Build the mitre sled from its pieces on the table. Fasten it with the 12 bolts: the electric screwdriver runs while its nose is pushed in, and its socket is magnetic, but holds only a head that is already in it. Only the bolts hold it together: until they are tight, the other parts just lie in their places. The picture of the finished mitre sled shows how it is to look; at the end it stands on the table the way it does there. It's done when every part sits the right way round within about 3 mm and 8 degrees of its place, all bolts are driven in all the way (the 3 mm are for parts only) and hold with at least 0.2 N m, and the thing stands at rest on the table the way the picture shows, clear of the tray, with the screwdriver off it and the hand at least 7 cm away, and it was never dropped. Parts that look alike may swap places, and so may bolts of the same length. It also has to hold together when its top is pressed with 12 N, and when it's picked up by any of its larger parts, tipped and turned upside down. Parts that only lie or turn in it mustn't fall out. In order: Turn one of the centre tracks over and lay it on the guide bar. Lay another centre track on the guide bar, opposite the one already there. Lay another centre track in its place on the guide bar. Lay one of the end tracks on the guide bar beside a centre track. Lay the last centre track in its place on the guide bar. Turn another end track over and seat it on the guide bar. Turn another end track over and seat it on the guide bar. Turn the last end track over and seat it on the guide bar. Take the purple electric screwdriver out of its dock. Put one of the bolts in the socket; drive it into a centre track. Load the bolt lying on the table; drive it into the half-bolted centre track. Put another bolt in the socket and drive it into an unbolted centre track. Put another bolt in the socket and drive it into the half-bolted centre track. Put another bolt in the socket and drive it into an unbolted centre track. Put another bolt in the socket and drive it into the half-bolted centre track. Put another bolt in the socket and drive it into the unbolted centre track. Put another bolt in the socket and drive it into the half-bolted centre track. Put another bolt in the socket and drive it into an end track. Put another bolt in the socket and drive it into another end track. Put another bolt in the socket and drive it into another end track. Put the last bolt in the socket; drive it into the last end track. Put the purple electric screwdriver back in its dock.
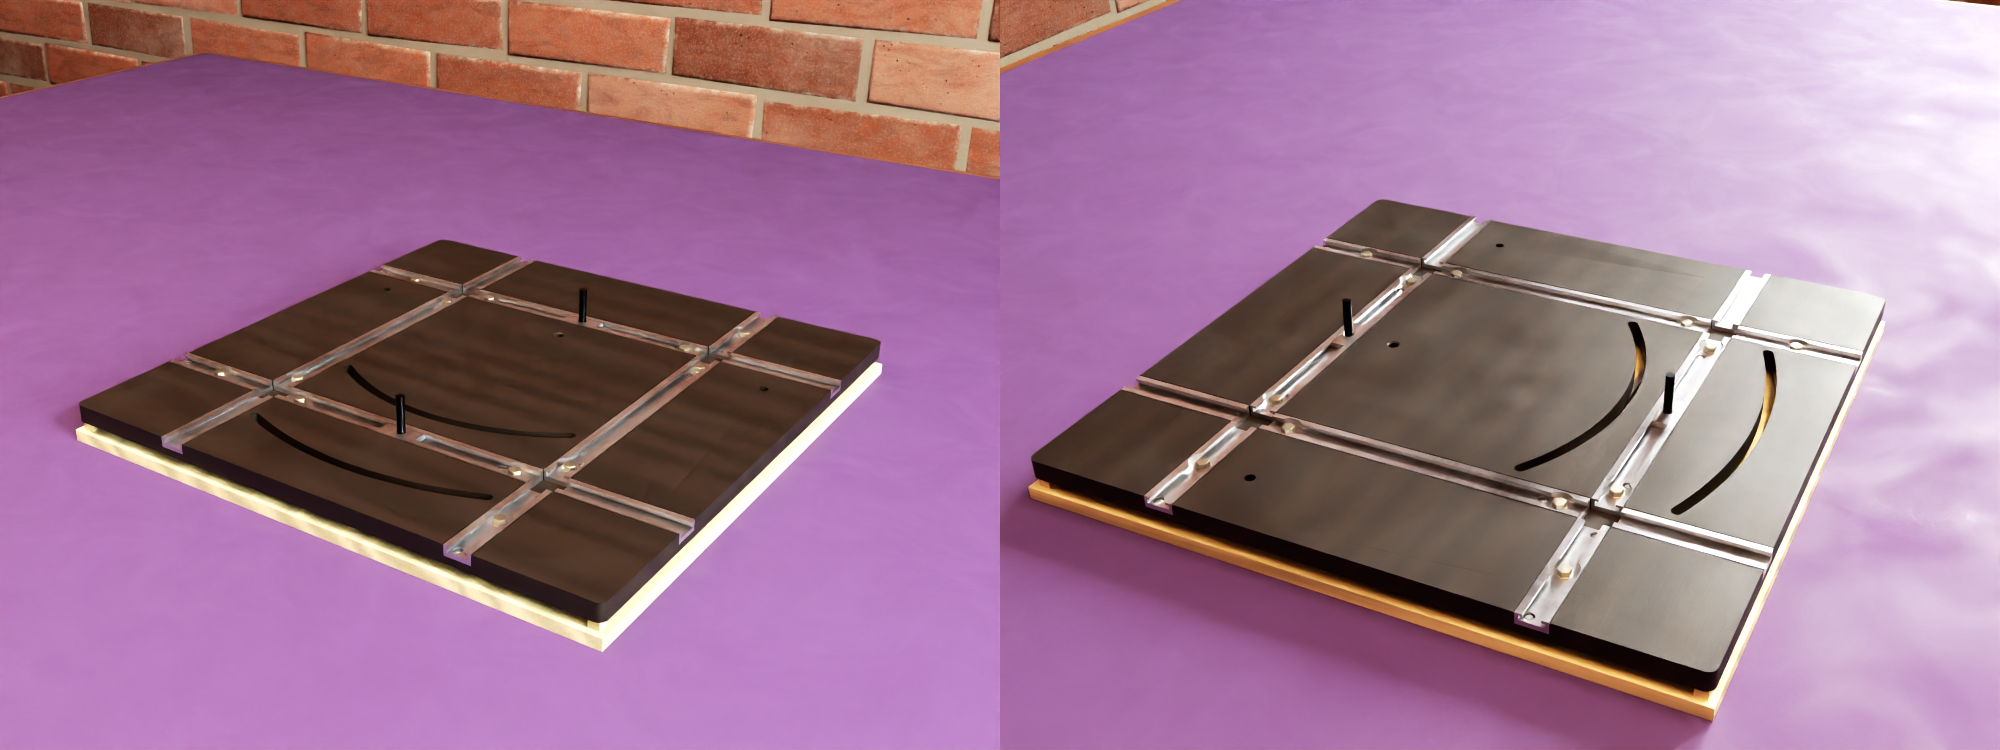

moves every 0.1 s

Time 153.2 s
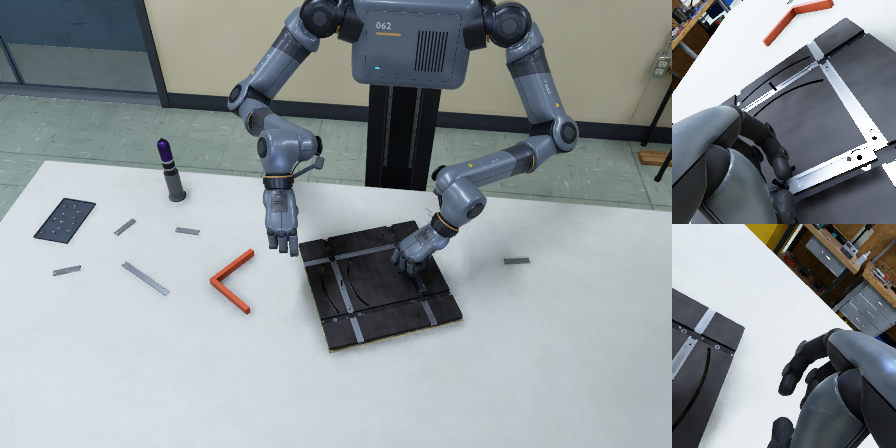C545 R477731459501600499503499400009t517528607i526565609m506544575r487540567e446710565 L547758465500600502590499543002t517468608i525444609m506456571r487459563e636712532

L499505500501499500500
L500505500
L500506500
L500506500
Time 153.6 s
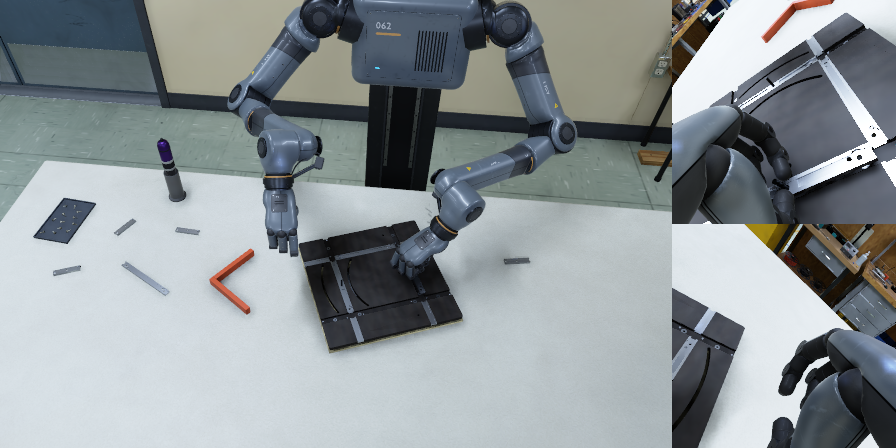C545 R477731459501600499503499400009t517528607i526565609m506544575r487540567e446709565 L546760465500600503590499544002t517468608i525444609m506456571r487459563e636712532

L500506500
L500505500
L500504500
L500499500t501498500
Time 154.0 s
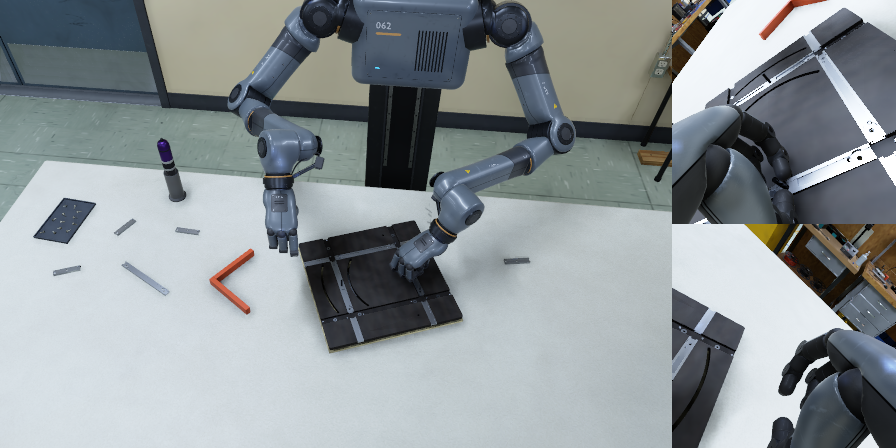C545 R477731459501600499503499400009t517528607i526565609m506544575r487540567e446709565 L546763465500600503590499544002t517468607i525444609m506456571r487459563e635713532

hold
hold
hold
hold
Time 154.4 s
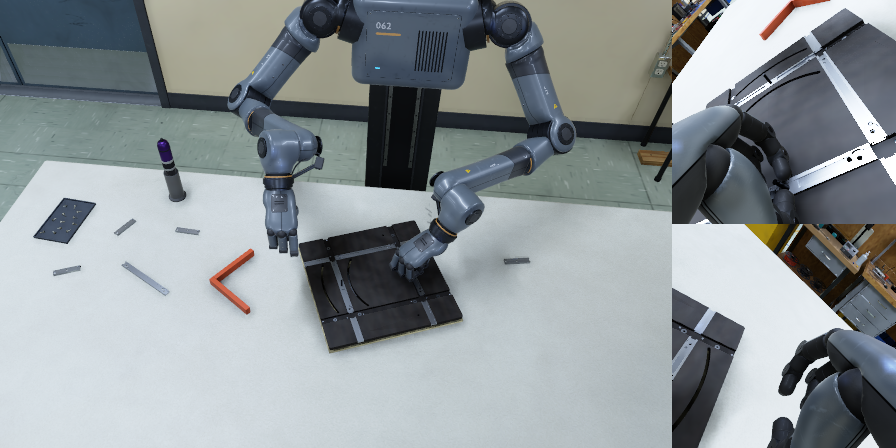C545 R477731459501600499503499400009t517528607i526565609m506544575r487540567e446710565 L546762465500600503590499544002t517468608i525444609m506456571r487459563e635713532

hold
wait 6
Li500502500
hold
hold
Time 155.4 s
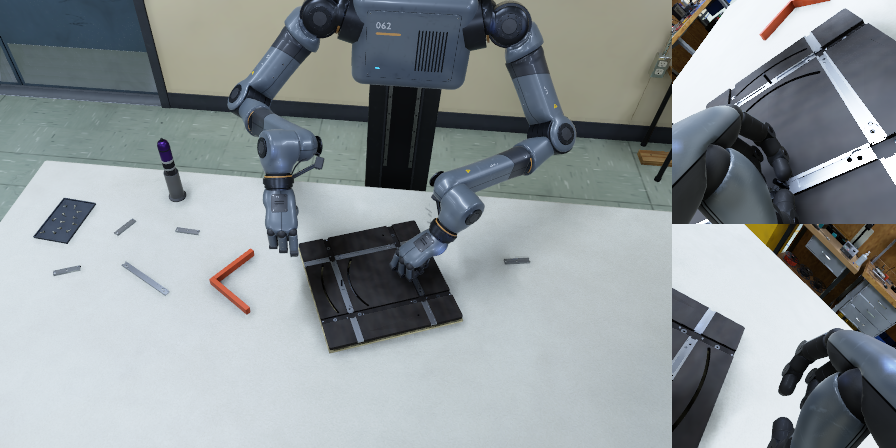C545 R477731459501600499503499400009t517528607i526565609m506544575r487540567e446710565 L546762465500600503590499544001t517468608i525444609m506456571r487459563e635713532

Li500502499
hold
hold
hold
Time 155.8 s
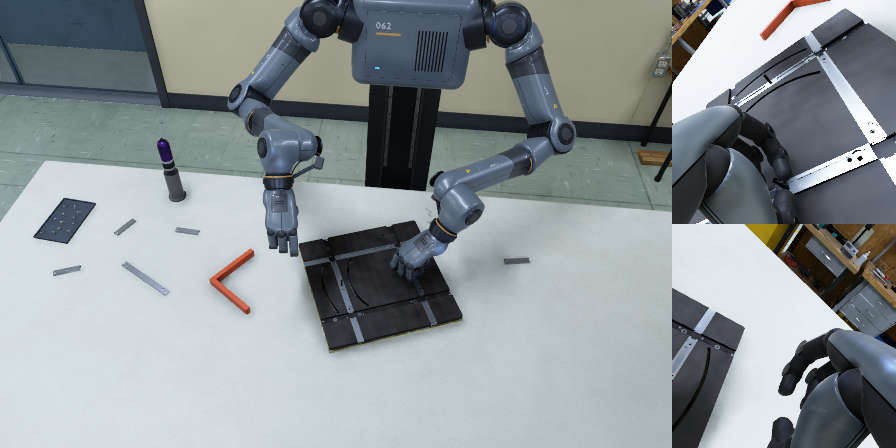C545 R477731459501600499503499400009t517528607i526565609m506544575r487540567e446710565 L546762465500600503590499544001t517468608i525444610m506456571r487459563e635713532

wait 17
L501500501501499500500t500498499
L501500502
L501501501500499500500
hold
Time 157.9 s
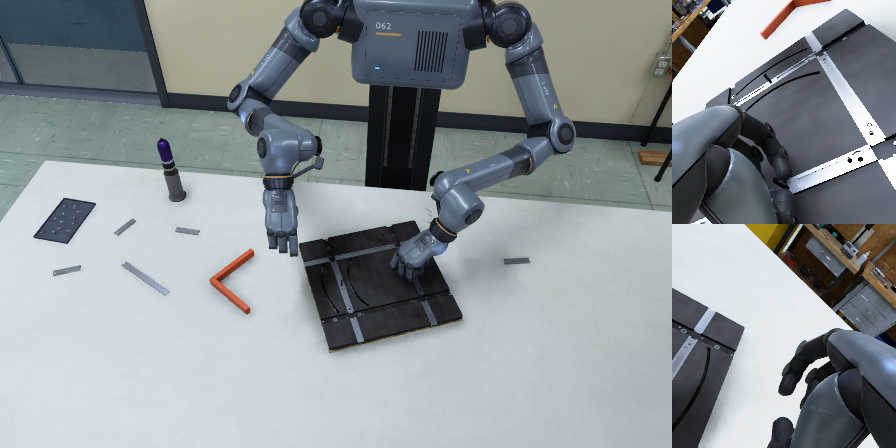C545 R477731459501600499503499400009t517528607i526565609m506544575r487540567e446709565 L546762465500600503589498545001t517468608i525444610m506456571r487459563e635713532

L500501500i500503498
L499501500
hold
L499500500
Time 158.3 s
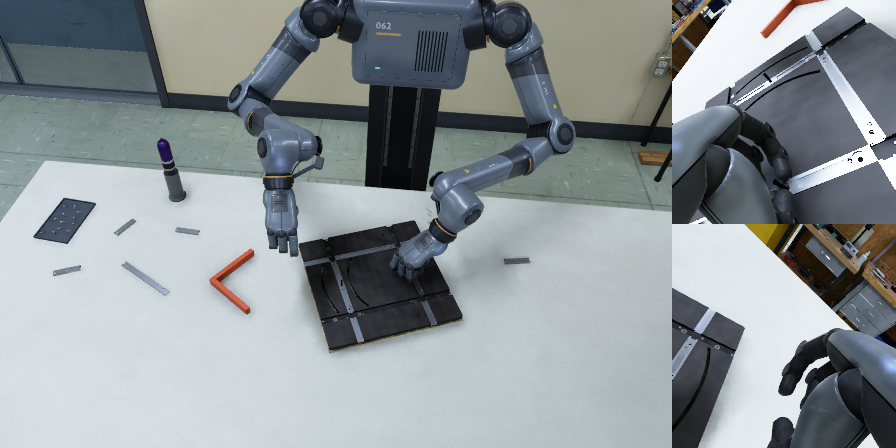C545 R477731459501600499503499400009t517528607i526565609m506544575r487540567e446710565 L546762465500600503589498545001t517468608i525444609m506456571r487459563e635713532

L500500500i500502499
hold
hold
L500501500
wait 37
Lt500499500i500501500
L500500500t500501500i500499500
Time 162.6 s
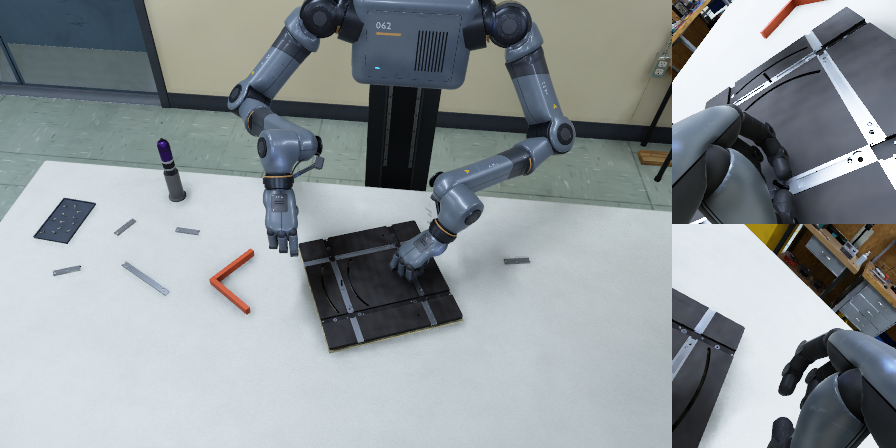C545 R477731459501600499503499400009t517528607i526565609m506544575r487540567e446709565 L546762465500600503589498545002t517468608i525444609m506456571r487459563e635713532

hold
Lt500502500i500498500
Lt500504500i500495500m500500501r500500501
Lt500506500i501492500m500500502r500501502
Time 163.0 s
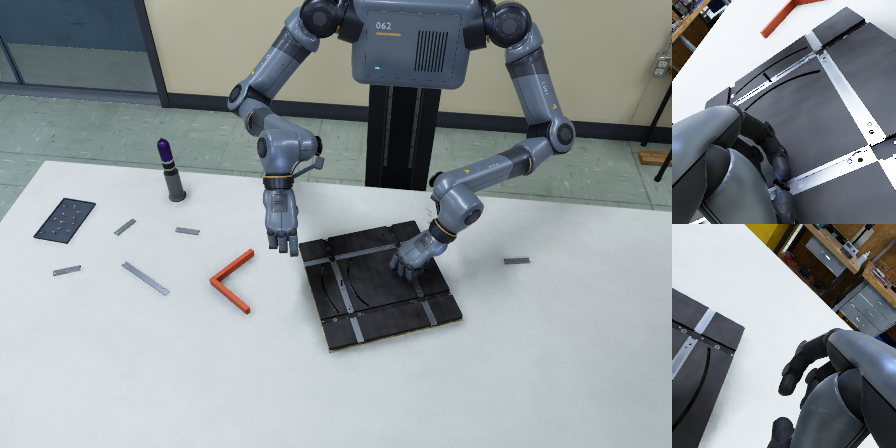C545 R477731459501600499503499400009t517528607i526565609m506544575r487540567e446710565 L546763465500600503589498545004t517470607i525442609m506456571r487459563e635713532

Lm500500503r500501503
L500500500t500501500
Lt500498500m500500502r500500502
hold
Li500502500
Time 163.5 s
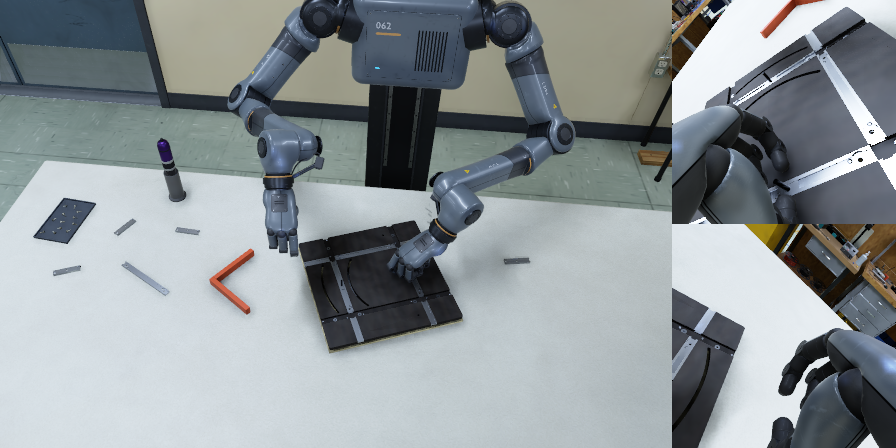C545 R477731459501600499503499400009t517528607i526565609m506544575r487540567e446709565 L546763465500600503589498545010t517472607i526435609m506456574r487460566e635713532

Lm500500498r500500498
Lm500500497e503497498
Lr500500497
Li500499500r500500499
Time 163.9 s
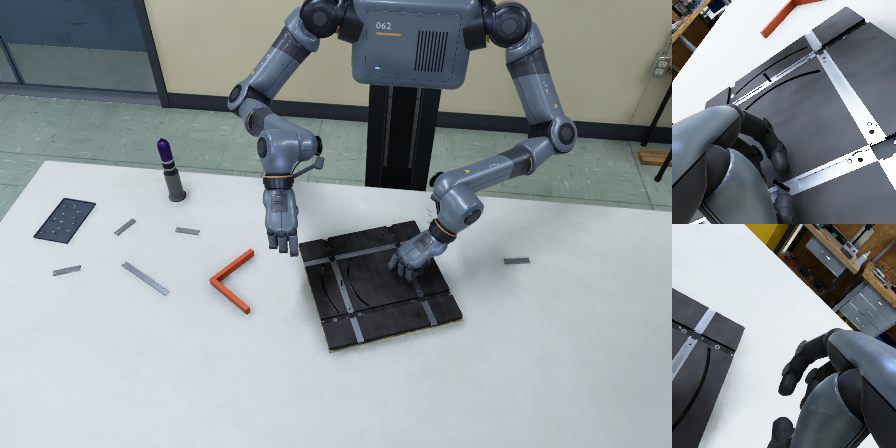C545 R477731459501600499503499400009t517528607i526565609m506544575r487540567e446709565 L546763465500600503589498545009t517472607i525437609m506456572r487460564e636712532

hold
hold
Lm500500501r500500501
hold
hold
Lm500500501r500500501
hold
hold
hold
Li500499500
hold
Lm500500501
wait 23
L501498500
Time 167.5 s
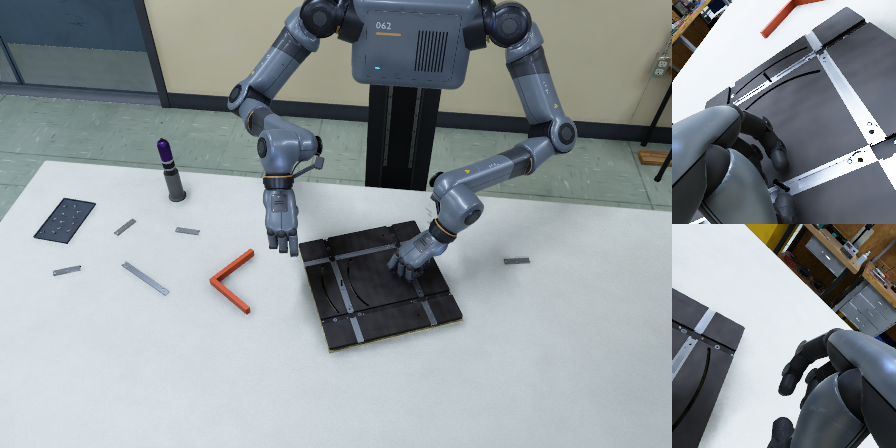C545 R477731459501600499503499400009t517528607i526565609m506544575r487540567e446709565 L546762465500600503589498545009t517472607i526435609m506456574r487460565e636712532

L501495500
L501490500m500500501r500500502
L501484501t500501500i500499500
L507481501500497500500t500502500i500498500r500500501
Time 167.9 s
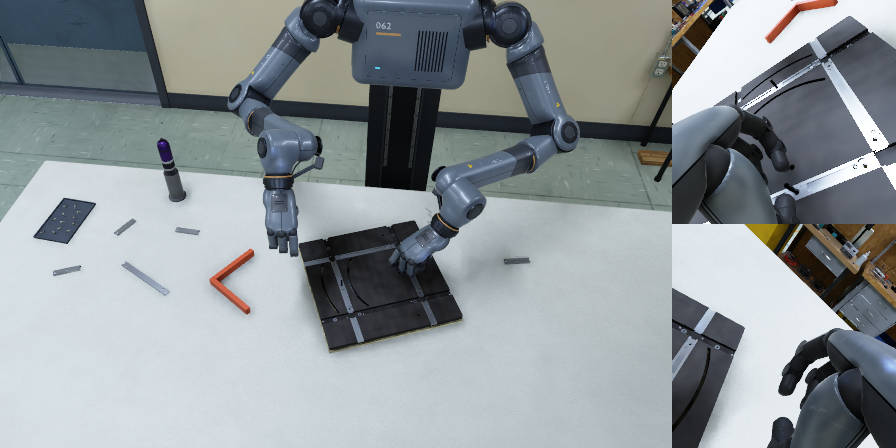C545 R477731459501600499503499400009t517528607i526565609m506544575r487540567e446709565 L547757465500600503589499546010t517472607i526435609m506456575r487460567e637711531

L514480502500492500500
L523484503500487500500
L531490505500483500500
L539495507500479500500
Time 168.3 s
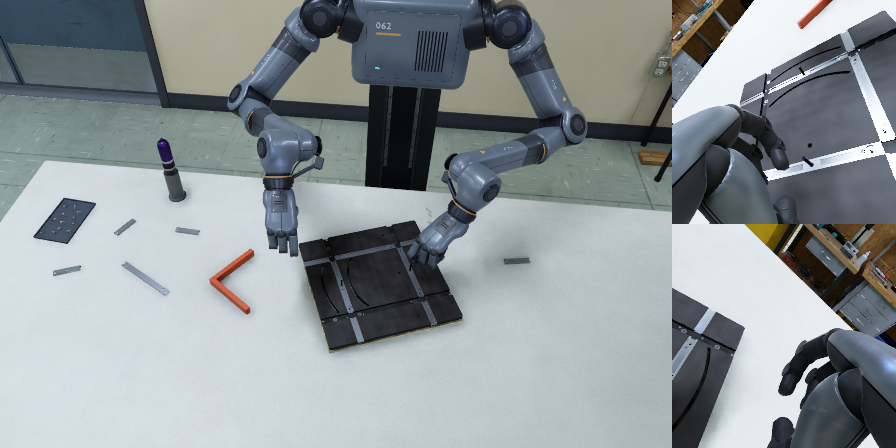C545 R477731459502600499503499400009t517528607i526565609m506544575r487540567e446709565 L559751466499600503577499564012t517474607i526434609m506456575r487460567e643711538

L544498508499476499500
L546500509499474499500
L547501509500474499500
L548502508500474499500
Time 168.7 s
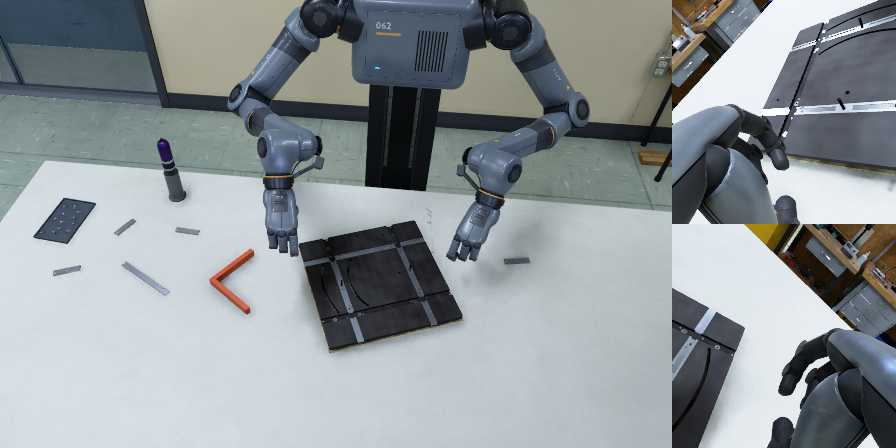C545 R477731459502600499503499400009t517528607i526565609m506544575r487540567e446709565 L579751470499600502546499589012t517474607i526434609m506456575r487460567e651712555

L549502508500474499500
L548501508500474499500
L548500508500474499500
L547501508500475499500
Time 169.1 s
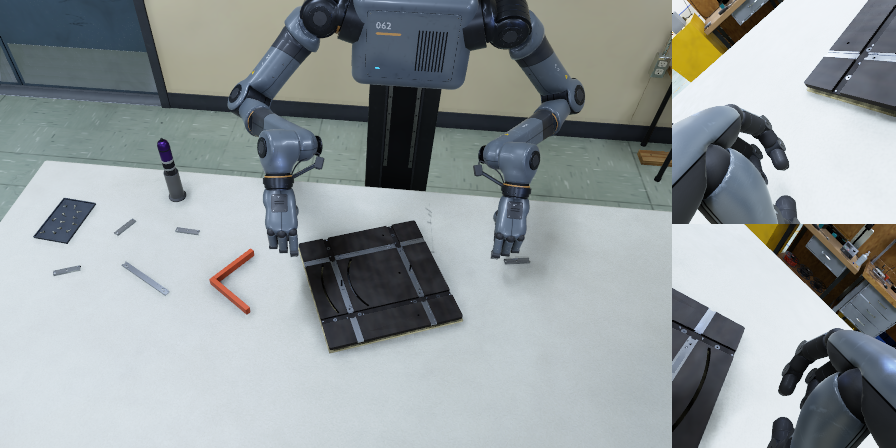C545 R477731459502600499503499400009t517528607i526565609m506544575r487540567e446709565 L601751474498600501508499600012t517474607i526434609m506456575r487460567e653711571

L543502507500476499500
L537507507500479499500
L529512506500484499500
L520515504500489499500
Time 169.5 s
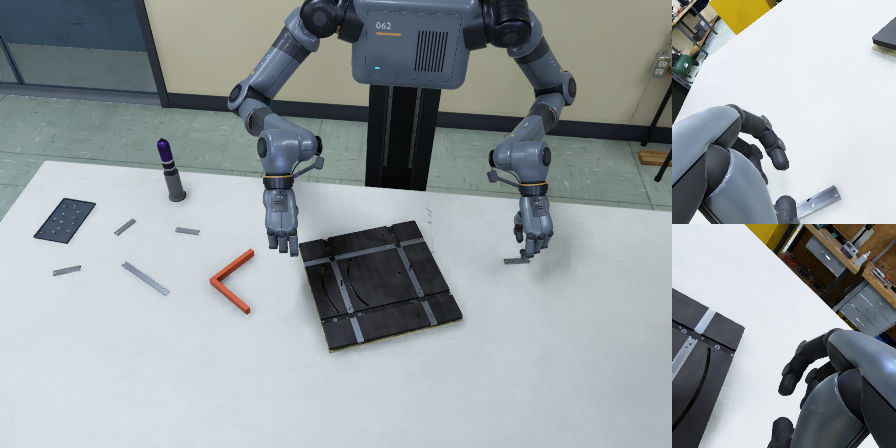C545 R477731459501600499503499400009t517528607i526565609m506544575r487540567e446709565 L616754476499600500480499598012t517474607i526434609m506456575r487460567e651712581

L512516503500494499500
L505513501500497499500
L501510500
L500506500
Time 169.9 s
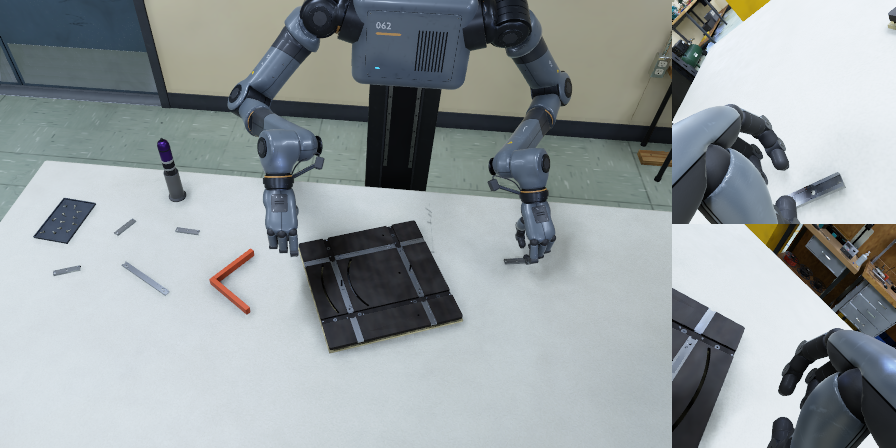C545 R477731459501600499503499400009t517528607i526565609m506544575r487540567e446709565 L618760477500600500476500597012t517474607i526434609m506456575r487460567e649713584

hold
hold
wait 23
L499501500
L499502500
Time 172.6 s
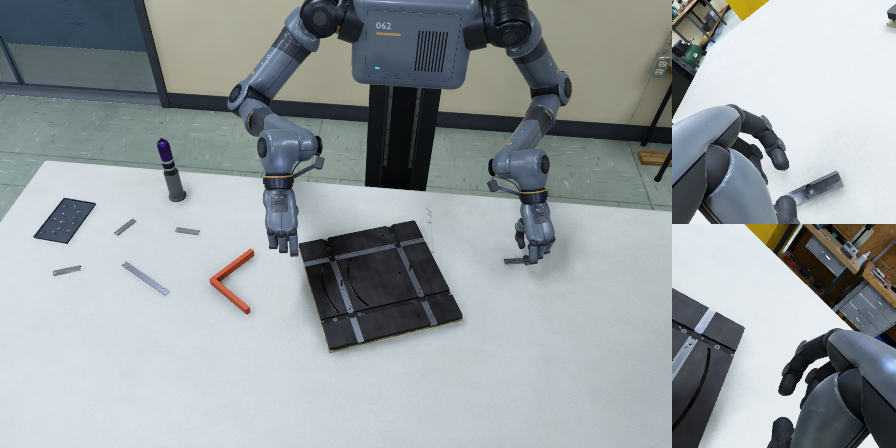C545 R477731459501600499503499400009t517528607i526565609m506544575r487540567e446709565 L618760477500600500476500597012t517474607i526434609m506456575r487460567e649713584

L499503500
L500504500
L500505500
L499505500
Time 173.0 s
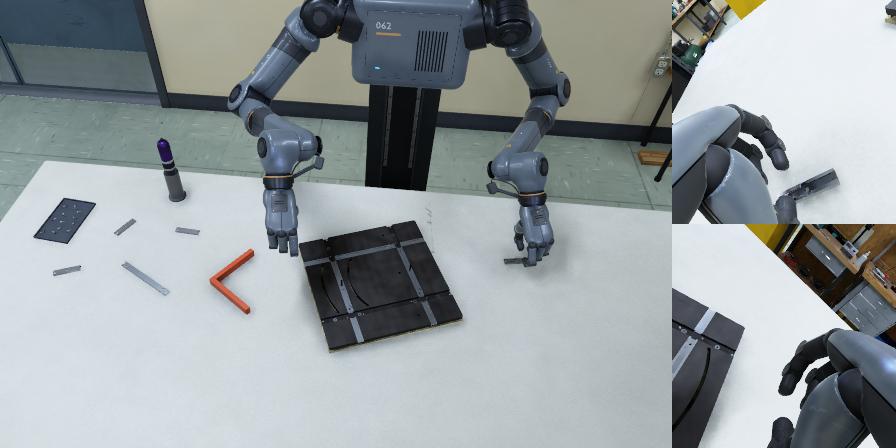C545 R477731459501600499503499400009t517528607i526565609m506544575r487540567e446709565 L618762477500600500476500597012t517474607i526434609m506456575r487460567e648714584

L499505500
L500505500
L500505500
L500505500
